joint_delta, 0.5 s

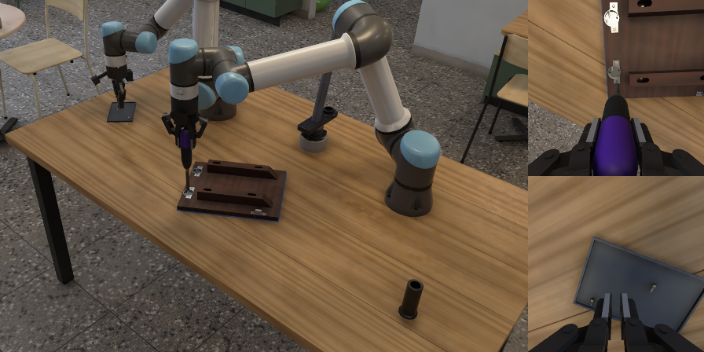R joints -67 -3 140 134 84 138, 334 -665 818, 7 8 -99, -42 -90 -10, 9. L joints 36 27 74 102 90 66, 532 -91 986, 1 -1 -100, -50 86 -2, 31. Camera 1465 943 1866, -63 -50 -59, -64 77 4

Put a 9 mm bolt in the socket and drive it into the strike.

R491523498552556664501 L500500499498500500490
